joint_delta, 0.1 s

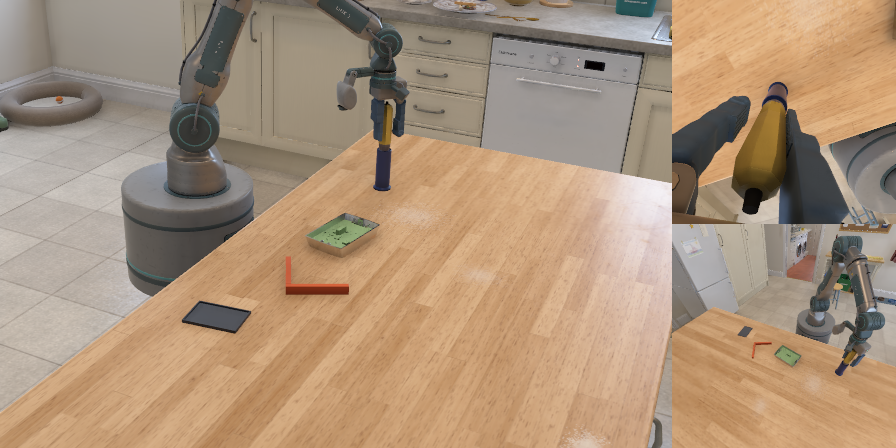R joints -33 15 109 0 56 -107, 429 259 152, -1 0 -100, -64 -77 0, 43. Torso joints 30. Base. Camera 1198 -1686 914, -37 82 -44, 90 43 3

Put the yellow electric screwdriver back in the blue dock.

R501495504502497498510 B500500500
